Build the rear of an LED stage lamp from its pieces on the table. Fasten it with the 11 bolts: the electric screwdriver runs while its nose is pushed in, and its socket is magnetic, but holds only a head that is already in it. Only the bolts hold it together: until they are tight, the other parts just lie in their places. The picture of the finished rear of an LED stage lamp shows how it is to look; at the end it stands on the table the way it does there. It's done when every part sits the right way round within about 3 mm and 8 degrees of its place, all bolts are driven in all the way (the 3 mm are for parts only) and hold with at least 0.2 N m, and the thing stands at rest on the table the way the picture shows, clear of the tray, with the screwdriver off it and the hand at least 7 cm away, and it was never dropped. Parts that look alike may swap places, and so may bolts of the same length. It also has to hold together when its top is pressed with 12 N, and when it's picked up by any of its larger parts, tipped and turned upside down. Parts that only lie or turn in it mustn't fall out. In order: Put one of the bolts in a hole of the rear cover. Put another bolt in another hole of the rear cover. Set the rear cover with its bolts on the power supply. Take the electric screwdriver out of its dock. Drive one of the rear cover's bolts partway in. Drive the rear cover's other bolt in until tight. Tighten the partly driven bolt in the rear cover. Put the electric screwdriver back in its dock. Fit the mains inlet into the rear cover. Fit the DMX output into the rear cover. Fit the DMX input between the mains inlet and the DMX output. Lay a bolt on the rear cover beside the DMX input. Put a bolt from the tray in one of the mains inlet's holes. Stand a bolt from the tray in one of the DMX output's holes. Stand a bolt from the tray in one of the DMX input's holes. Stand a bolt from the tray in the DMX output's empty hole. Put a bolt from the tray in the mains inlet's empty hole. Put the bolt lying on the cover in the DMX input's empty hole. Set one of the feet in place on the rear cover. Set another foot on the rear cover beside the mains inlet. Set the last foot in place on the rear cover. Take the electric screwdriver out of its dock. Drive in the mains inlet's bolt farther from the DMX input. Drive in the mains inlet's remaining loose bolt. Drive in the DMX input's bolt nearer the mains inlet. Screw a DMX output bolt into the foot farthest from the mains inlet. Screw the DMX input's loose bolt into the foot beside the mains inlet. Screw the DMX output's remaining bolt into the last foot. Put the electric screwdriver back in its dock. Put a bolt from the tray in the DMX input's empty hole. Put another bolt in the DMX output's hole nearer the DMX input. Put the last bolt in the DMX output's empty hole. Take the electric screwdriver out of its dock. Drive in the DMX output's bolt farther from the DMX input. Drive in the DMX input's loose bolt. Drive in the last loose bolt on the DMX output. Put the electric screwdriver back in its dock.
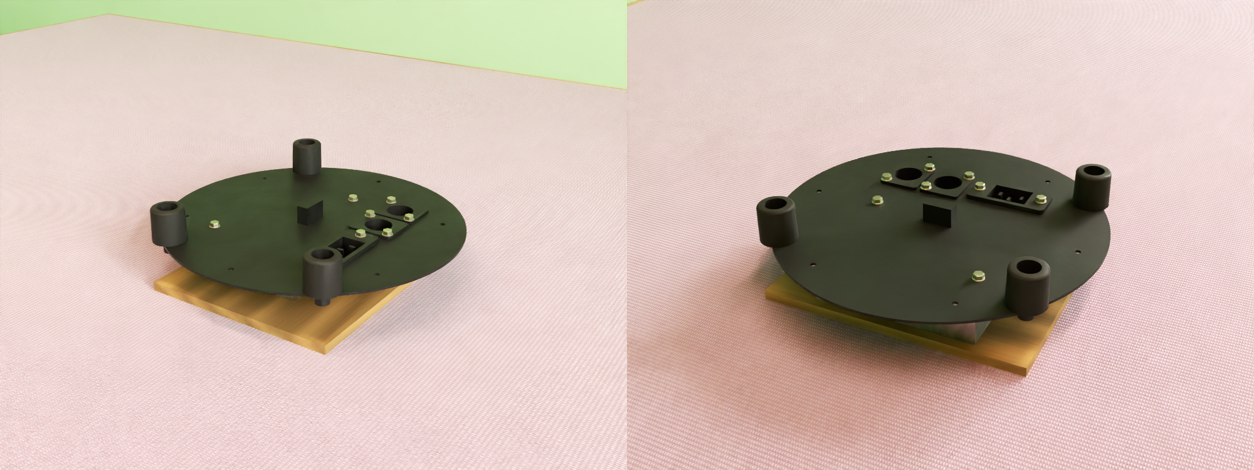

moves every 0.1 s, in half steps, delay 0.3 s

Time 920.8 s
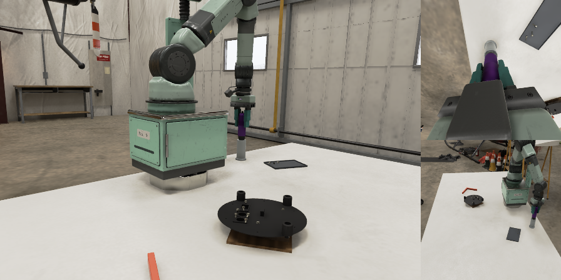C511 R538543571500600500580499439034e528419523

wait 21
R498492500
R498480500
R500454498
R502426498
R506408496
R510402492500502500500
R521412479500506500500
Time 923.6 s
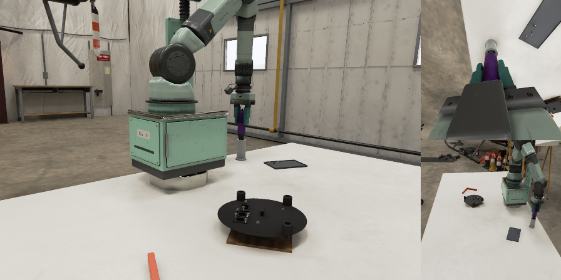C511 R538537571500600500580500439034e524414518

R535432466500508500500
R550454448500512500500
R561474433498516500500
R563488423498520500500
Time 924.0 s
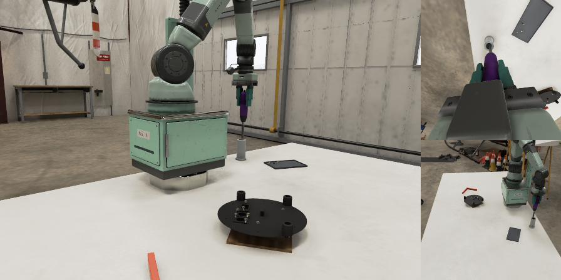C511 R541517568500600500578500437034e517406507

R562494417500520498500
R558496411500520498500
R552496410500518500500
R546496404500520500500
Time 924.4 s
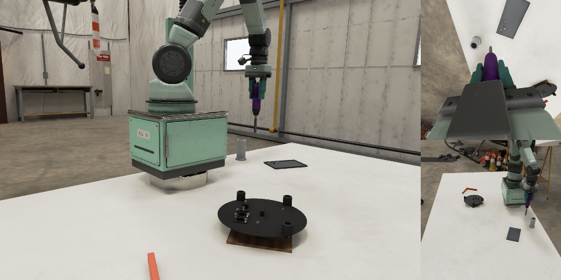C511 R554513553500600500569500428034e516404498

R540498402500520500500
R534500400498520500500
R529500397498520500500
R522500399500520500500
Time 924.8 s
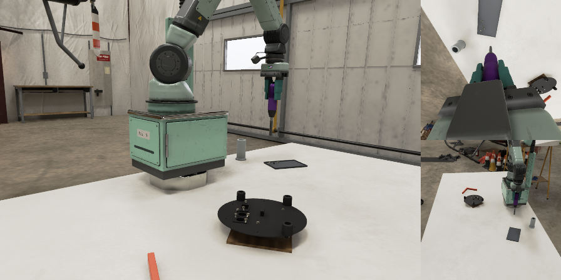C511 R564512533500600500558500419034e515403490

R515502395500520500500
R509504391498520500500
R501504396498520500500
R493504394500520500500
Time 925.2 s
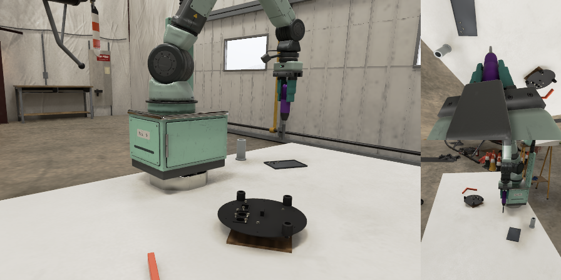C511 R570513511500600500545500411034e512402482

R487506396500520500500
R481508395500520500500
R478508401500520500500
R470508399498520500500
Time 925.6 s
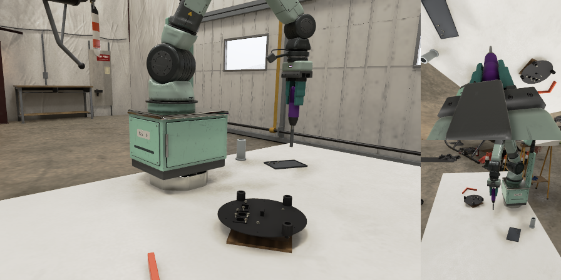C511 R570514488500600500532500405034e509401475

R462510402498520500500
R456510402500520500500
R450510406500520500500
R446510410498522500500
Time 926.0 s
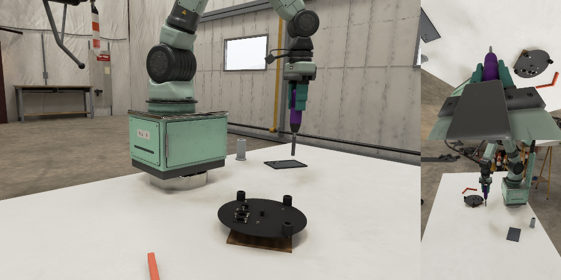C511 R564516466500600500517500401034e505400469

R440512413498522500500
R434514419500520500500
R431516423500520500500
R431518431500520500500e475504467
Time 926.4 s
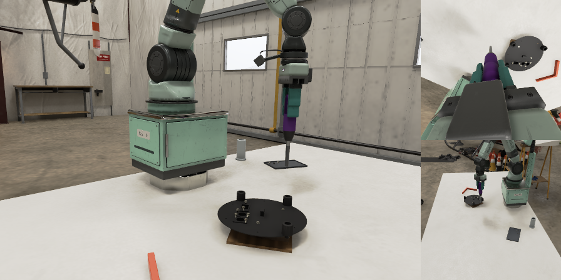C511 R551519443500600499499499400034e500400464

R429520437500518502500
R440520451500516500500
R454520466500512500500
R473516479
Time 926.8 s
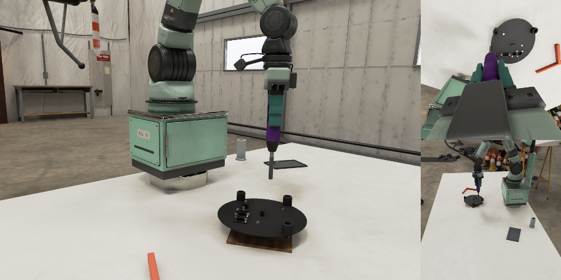C511 R536524428500600500485500401034e495401457

R488512493498502502500
R496506498
R500500500500500500500
R500498500
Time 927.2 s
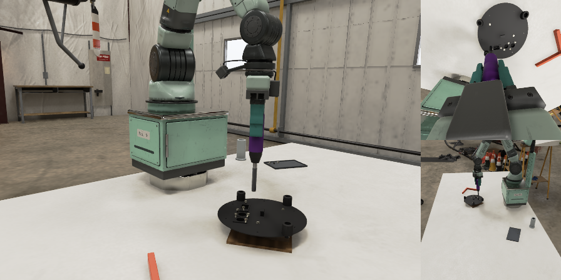C511 R529527423500600500479500402034e494402454

hold
hold
hold
hold
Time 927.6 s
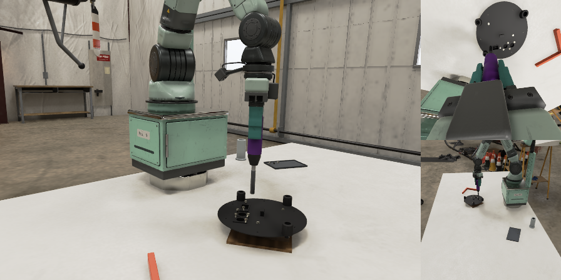C511 R529528423500600500479499402034e494402453

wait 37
R494502502
R490508504
R486510505
R488510503
R490510502
R494508502
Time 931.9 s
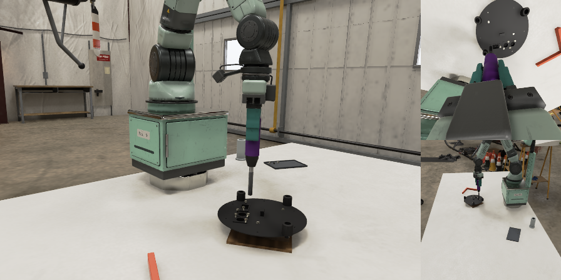C511 R527530424500600500479499402034e494403453

hold
hold
hold
hold
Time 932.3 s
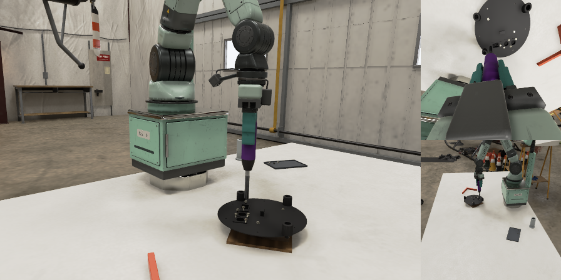C511 R526531424500600500479500402034e494403452

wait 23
R500500500
R498502500
R498502500
R500502500
R500504500
R500504500
R500502500
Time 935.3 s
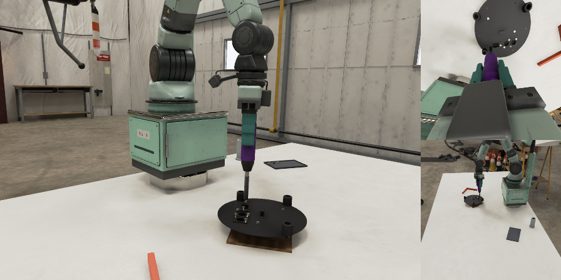C511 R526532424500600500479500402034e494403452

R500502500
R500498500
hold
hold
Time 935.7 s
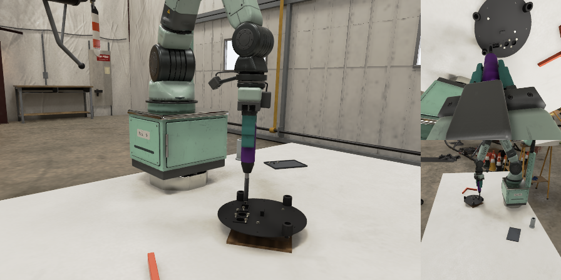C511 R526533424500600500479500402034e495404451

hold
hold
hold
hold
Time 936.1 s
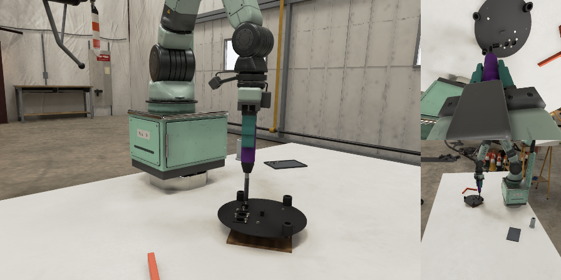C511 R526533424500600500479500402034e495404451

R500500500
R500502500
R500504500
R500506500
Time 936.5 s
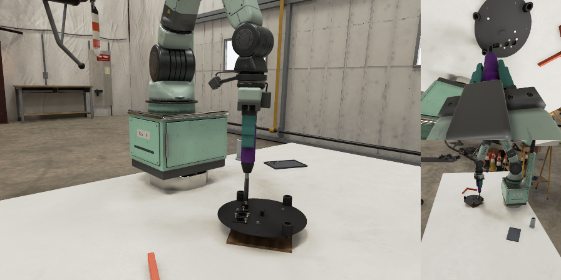C511 R526533424500600500479500402034e495404451

R500506500
hold
R500502500
R500498500
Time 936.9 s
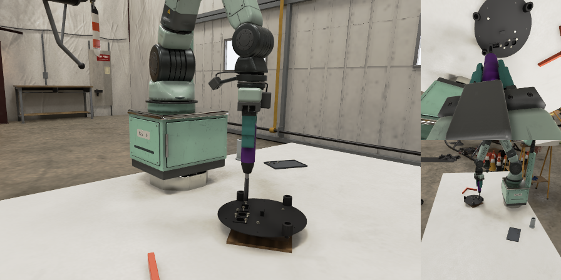C511 R526533424500600500479500402034e495404451

R500498500
hold
hold
hold
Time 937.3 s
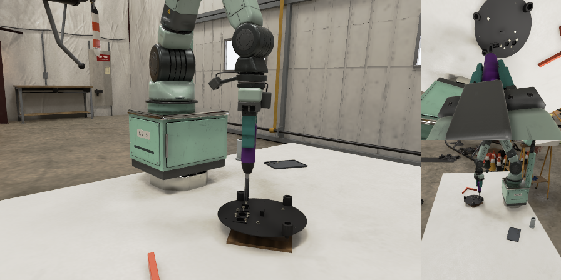C511 R526533424500600500479500402034e495404451

hold
hold
hold
R500502500
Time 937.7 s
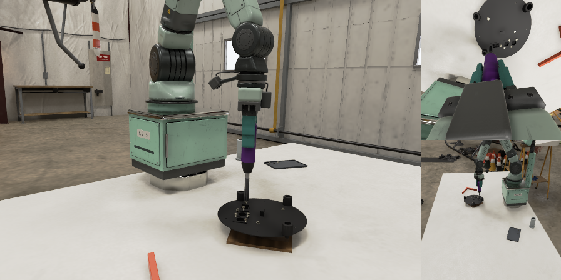C511 R526533424500600500479499402034e495404451

R500504500
R500506500
R500506500
R500506500
